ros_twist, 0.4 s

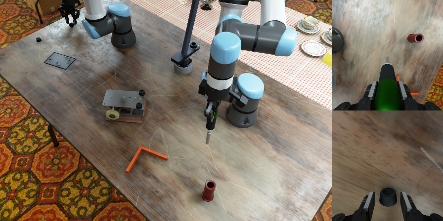R 181 -771 799, 21 12 -97, -50 87 0, 41. L 381 441 1102, 0 -1 -100, 96 27 0, 31. Camera 925 739 1859, -46 -43 -78, -68 73 0

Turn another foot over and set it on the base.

right_twist: {linear: {x: -0.013, y: -0.010, z: -0.009}, angular: {x: 0.26, y: -0.47, z: -0.01}}
right_gripper: {position: 0.041}
left_twist: {linear: {x: 0.000, y: -0.001, z: 0.000}, angular: {x: 0.00, y: 0.00, z: 0.00}}
left_gripper: {position: 0.001}
